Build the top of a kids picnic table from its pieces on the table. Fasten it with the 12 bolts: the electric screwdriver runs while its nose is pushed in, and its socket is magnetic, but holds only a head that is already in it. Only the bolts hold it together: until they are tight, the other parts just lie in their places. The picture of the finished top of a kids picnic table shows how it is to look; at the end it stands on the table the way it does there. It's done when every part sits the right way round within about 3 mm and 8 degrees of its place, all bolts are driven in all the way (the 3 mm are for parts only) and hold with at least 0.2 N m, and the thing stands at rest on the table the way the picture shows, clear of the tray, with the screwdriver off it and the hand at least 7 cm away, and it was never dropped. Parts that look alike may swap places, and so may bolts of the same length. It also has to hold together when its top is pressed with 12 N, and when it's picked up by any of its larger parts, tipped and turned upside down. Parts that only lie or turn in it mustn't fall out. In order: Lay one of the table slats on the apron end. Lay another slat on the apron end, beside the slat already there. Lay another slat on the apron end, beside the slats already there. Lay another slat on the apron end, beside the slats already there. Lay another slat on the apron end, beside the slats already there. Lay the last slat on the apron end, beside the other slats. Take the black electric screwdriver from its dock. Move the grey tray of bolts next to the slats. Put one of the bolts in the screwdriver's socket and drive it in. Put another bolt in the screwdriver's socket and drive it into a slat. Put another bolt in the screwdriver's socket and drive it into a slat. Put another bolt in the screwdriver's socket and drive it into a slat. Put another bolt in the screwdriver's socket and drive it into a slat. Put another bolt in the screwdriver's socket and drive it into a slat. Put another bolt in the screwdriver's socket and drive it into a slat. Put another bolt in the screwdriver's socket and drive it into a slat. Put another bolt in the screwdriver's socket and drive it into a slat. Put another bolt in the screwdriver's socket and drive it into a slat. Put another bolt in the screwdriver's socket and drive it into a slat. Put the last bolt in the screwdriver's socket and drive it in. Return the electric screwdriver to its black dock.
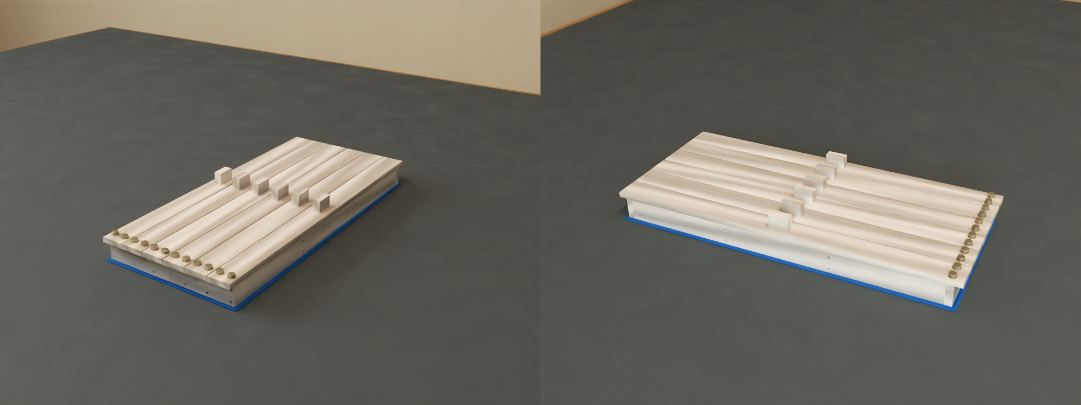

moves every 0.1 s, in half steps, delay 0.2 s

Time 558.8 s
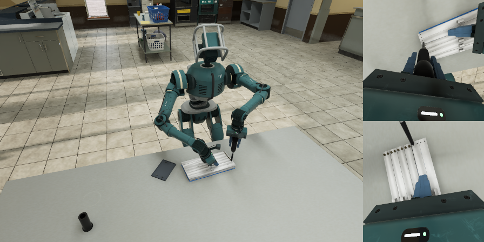C535 R549742472557581511523497403000e467693523 L574713489505600496402506521035e622652547

hold
L499502501
hold
L499502501
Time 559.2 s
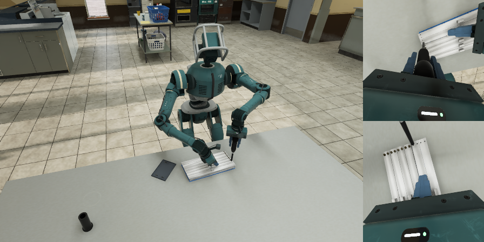C535 R549742472557581511523497403000e467693523 L574713489505600496402506521035e622652547

L499500501
hold
L500500500
L501500499
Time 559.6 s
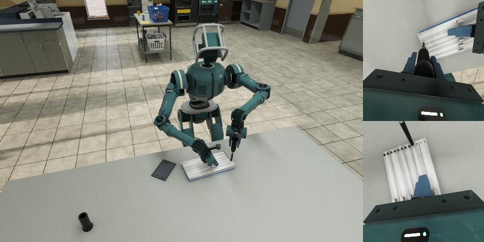C535 R549743472557581511523497403000e467693523 L574714490506600495402506521035e622653547

hold
hold
hold
hold
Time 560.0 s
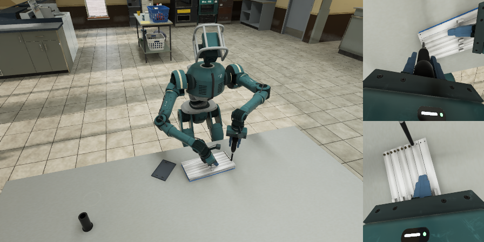C535 R549743472557581511523497403000e467693523 L574714489505600496402506521035e622653547

hold
hold
hold
hold
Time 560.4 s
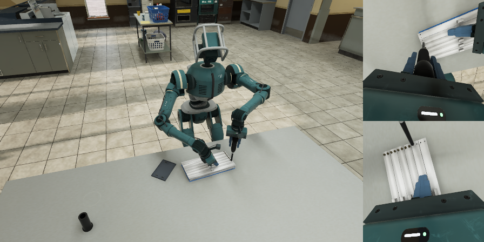C535 R549742472557581511523497403000e467693523 L574714489505600496402506521035e622653547

hold
hold
L500502500
L500504500
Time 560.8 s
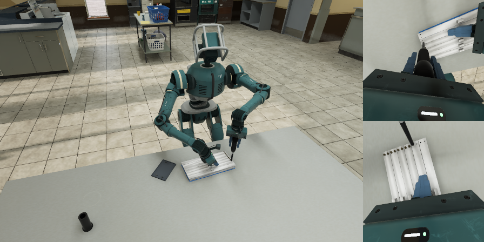C535 R549743472557581511523497403000e467693523 L574714489505600496402506521035e622653547

L500510503
L500516503
L501516501
L501514501
